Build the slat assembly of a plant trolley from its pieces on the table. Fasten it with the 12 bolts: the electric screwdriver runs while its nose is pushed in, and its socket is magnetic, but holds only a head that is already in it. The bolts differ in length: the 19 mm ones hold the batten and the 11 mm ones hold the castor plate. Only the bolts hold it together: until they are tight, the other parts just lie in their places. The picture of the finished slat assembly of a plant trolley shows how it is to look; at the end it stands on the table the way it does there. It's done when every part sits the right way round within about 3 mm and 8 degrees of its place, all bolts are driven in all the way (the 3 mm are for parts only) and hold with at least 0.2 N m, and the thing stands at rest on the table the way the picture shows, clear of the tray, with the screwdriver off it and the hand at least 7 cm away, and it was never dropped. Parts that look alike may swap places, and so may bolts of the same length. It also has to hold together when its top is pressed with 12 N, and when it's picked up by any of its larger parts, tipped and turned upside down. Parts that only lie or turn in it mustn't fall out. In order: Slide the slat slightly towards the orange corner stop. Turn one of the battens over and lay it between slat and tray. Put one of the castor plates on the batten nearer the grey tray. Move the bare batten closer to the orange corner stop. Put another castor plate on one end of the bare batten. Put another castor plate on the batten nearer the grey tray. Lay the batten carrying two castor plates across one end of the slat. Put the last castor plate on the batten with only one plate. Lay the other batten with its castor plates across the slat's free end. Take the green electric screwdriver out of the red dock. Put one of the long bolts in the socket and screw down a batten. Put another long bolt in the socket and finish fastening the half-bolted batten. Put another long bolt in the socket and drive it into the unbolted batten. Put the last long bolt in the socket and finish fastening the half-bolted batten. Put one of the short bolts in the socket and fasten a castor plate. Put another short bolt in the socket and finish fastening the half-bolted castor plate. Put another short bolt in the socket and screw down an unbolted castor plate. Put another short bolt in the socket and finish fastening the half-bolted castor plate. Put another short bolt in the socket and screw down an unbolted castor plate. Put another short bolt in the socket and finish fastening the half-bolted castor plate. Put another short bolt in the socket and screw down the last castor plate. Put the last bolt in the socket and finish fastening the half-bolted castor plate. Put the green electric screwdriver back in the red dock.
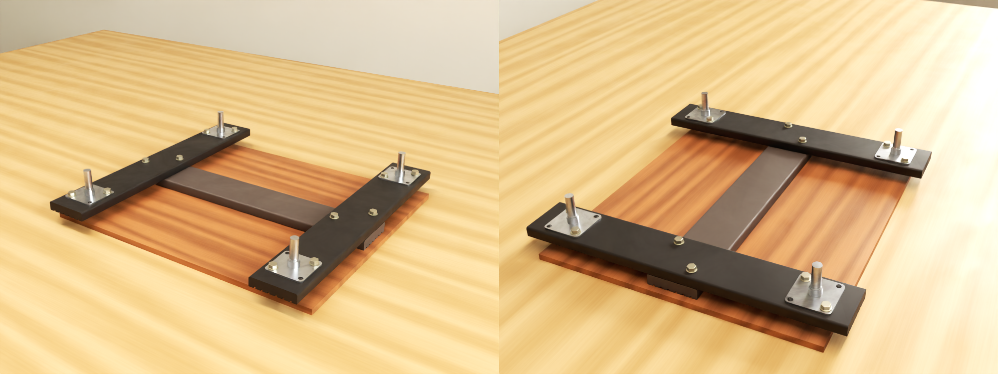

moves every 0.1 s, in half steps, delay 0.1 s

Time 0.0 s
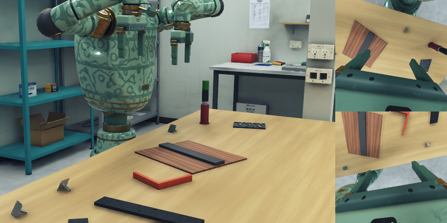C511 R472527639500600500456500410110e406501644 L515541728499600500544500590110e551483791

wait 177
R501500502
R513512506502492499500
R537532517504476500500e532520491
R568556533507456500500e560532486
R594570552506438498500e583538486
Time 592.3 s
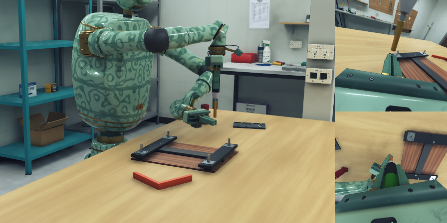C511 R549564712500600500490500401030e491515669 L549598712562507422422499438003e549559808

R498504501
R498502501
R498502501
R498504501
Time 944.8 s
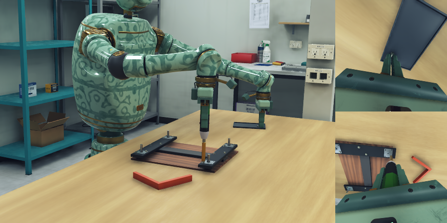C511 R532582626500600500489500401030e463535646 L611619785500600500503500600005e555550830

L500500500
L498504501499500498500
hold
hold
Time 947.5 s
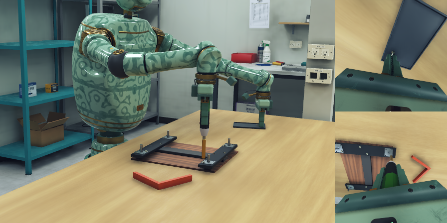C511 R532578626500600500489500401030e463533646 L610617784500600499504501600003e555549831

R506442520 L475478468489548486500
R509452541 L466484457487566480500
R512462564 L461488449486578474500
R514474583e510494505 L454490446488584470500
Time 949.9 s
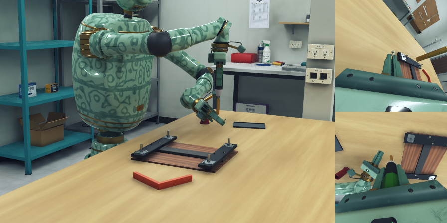C511 R552560712500600500490500401030e493518671 L558601722560532426444451433003e547566829

L461488461521516435500
L473492472515510453500
L483494480510506470500
L492496491505502485500
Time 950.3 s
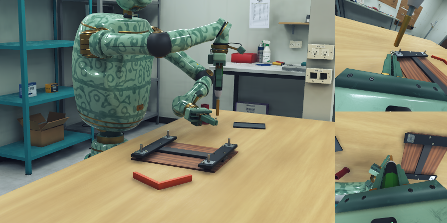C511 R552561712500600500490500401030e493519671 L550599713562515423423493437003e546567818

L496498498
hold
hold
hold
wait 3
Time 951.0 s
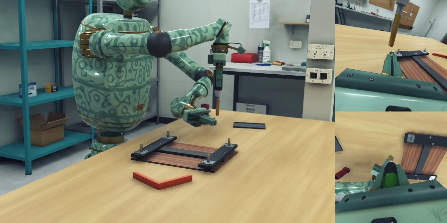C511 R552561712500600500490500401030e493519671 L549599712562512422422499438003e545568816

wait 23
R497498499
R487506501
R479512501e493516488
R484512501
R494508502
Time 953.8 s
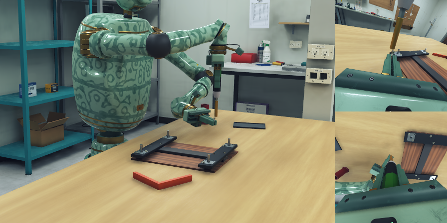C511 R550562713500600500489500401030e492520670 L549599712562512422422499438003e545568816

R498504501
R498504501
R499506498 L497494499
R499508498
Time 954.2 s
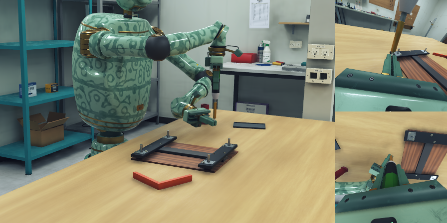C511 R549564713500600500490500401030e492521669 L549599712562513423422499438003e545568816

R500512500
R498514501 L500494500499500498500
R500514500
R498512501
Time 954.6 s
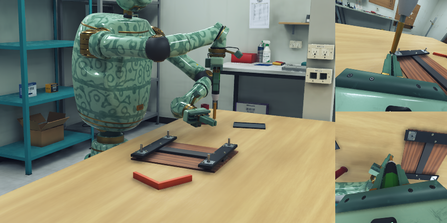C511 R549565712500600500490500401030e492522669 L549599712562513423422500438003e545567816

R500510500
R498510501
hold
hold
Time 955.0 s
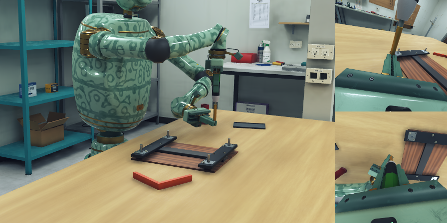C511 R549567712500600500490500401030e492523669 L549599712562513423422500437003e545567816

hold
hold
hold
R498502501
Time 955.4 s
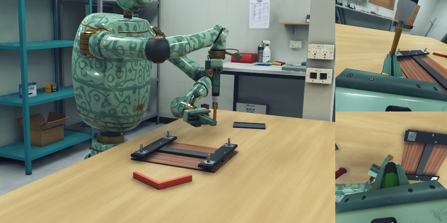C511 R549567712500600500490500401030e492523669 L549599712562513423422500438003e545567816

R498498501
R498496501
R497494502
R497494502
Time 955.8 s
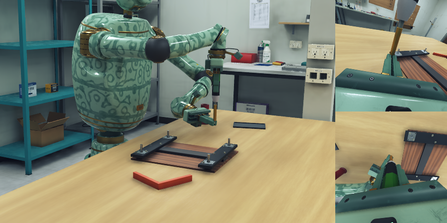C511 R549566712500600500490500401030e492523669 L549599712562513423422500438003e545567816

R498494501 L498498501
hold
hold
hold
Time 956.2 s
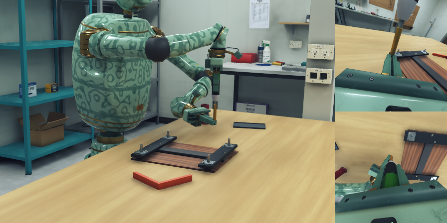C511 R549566712500600500490500401030e492522669 L549598712562512423422500438003e545567816

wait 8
L500500500500500500514
L500500500500500500513
hold
hold
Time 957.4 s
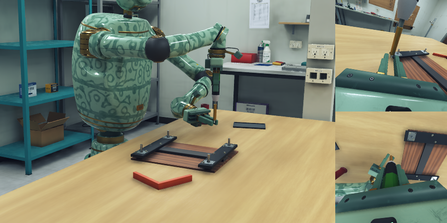C511 R549566712500600500490500401030e492522669 L549599712562512423422500437016e545568816

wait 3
R498496501
R498492501
R498484501 L497498502
R498478501 L495498503500500500540
R497474492 L494498509500500500540
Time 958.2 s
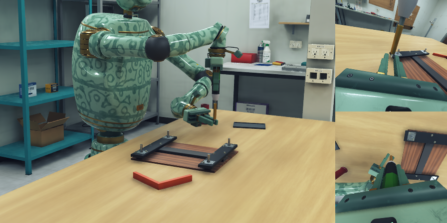C511 R549564712500600500490500401030e492521669 L549598712562512423422500438016e545568816

R496470479 L491494515503500501530
R492476458 L494486528505500504500
R491484437 L500478538510500508500
R490492416 L519470549518500514500e533452548
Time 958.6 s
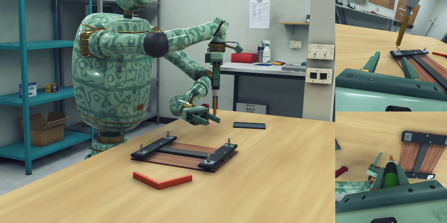C511 R548560708500600500489500401030e490518667 L548597715562515423422500438060e546567819

R490496405 L538464557524500520500
R491500399e464518461 L552462564529500524500
R493502398 L558462570534500528500
R492504401 L559462571537500529500
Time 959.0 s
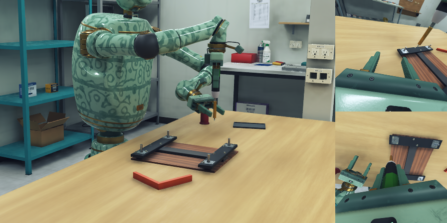C511 R547559689500600500490500401030e483520659 L555591727558535427422500438060e553555830

R489502400 L557462573536500527500
R487502397 L549460578534500528500e507384560
R486502395 L541458583535500530500
R486502398 L531458587535500530500
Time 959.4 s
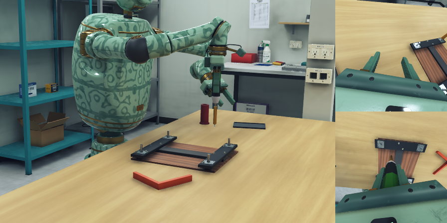C511 R545560668500600500490500401030e476522653 L566583742549562439422500438060e557532844

R486504395 L525460593538498530500
R487504400 L520460592537498529500
R488504401 L514458593535500530500
R489506415 L504456597534500528500
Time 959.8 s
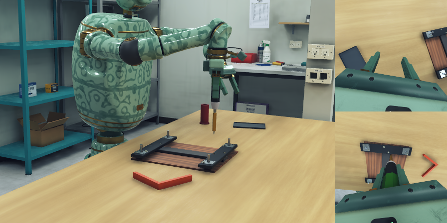C511 R542562646499600501490500401030e472524650 L572575760534584457422500437060e554515855

R492512432 L496456599534500528500
R496524455 L492458600534500528500
R498534475 L488460602534500528500
R501540490 L490462596532500525500
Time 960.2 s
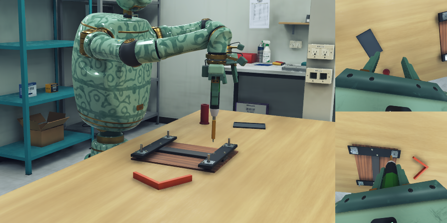C511 R540565631499600500490500401030e472525650 L572566780517596478422499437060e548507863

R501544497 L491464584527500521500
R500542500e499532503 L493472564522500517500
R498536501 L496482543516500511500
R499524503 L498492523
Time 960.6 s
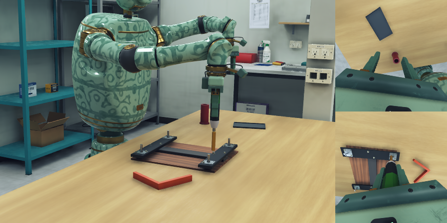C511 R540574630500600500490500401030e472531651 L570559797502600496422499437060e545504868

R500514500
hold
hold
hold
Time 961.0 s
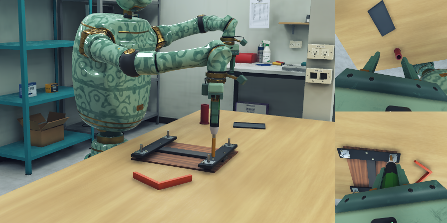C511 R540579630500600500490500401030e472534651 L570558800500600499422500438060e544504868

L498498501
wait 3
R499498503
hold
hold
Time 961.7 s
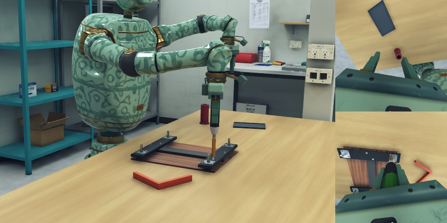C511 R541579630500600500490500401030e472533651 L570558800500600500422500437060e544503868

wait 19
R500500500
R501502502
R499504503
R499502503
R498502501
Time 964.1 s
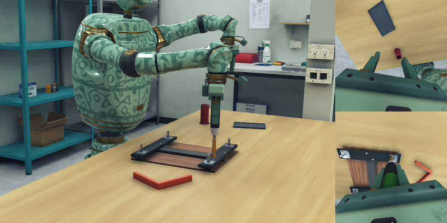C511 R541580630500600500490500401030e472534651 L570558800500600500422500437060e544503868

R500502500
R500502500
R498502501
R498502501
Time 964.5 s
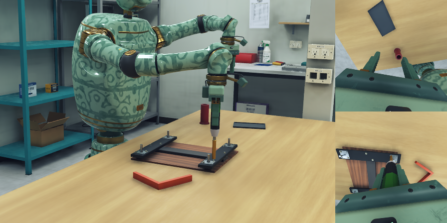C511 R541581630500600500489500401030e472534651 L570558800500600500422500437060e544503868

R497502499
hold
R498502501
R500502500
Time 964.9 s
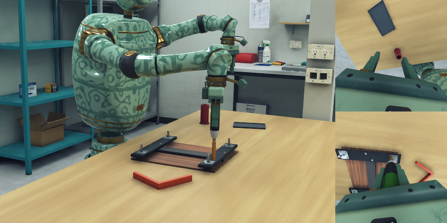C511 R541582630500600500490500401030e472535651 L570558800500600500422500437060e544503868

R500502500
R500496500
hold
hold
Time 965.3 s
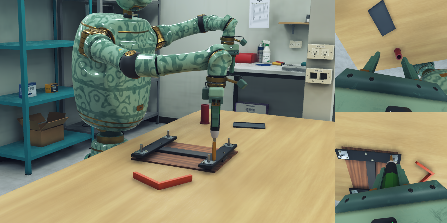C511 R541582630500600500490500401030e472535652 L570558800500600500422500437060e544503868

hold
R498498501
hold
hold
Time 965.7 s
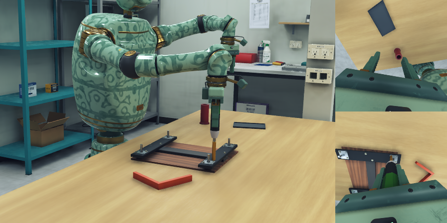C511 R541582630500600500490500401030e472535651 L570558800500600500422500437060e544503868

hold
hold
R500504500
R500506500
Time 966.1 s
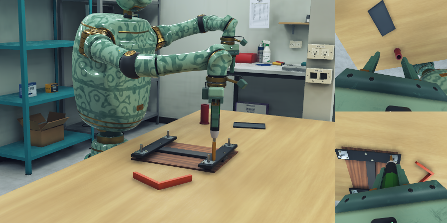C511 R541582630500600500490500401030e472535651 L570558800500600500422500437060e544503868

R498508501
R498508501
R500508500
R500508500
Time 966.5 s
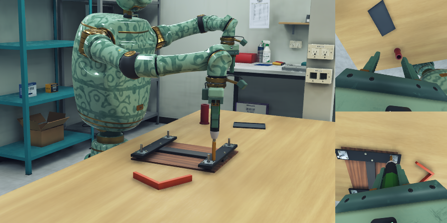C511 R541582630500600500490500401030e472535651 L570558800500600500422500437060e544503868

hold
hold
R500508500
hold
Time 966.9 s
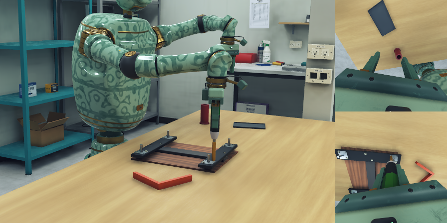C511 R541583630499600500490500401030e472535652 L570558800500600500422500437060e544503868

R500508500
hold
R498508501
hold
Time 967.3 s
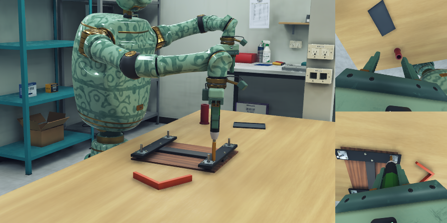C511 R541583630499600500490500401030e472536652 L570558800500600500422500437060e544503868

R500508500
R500508500
R500508500
hold
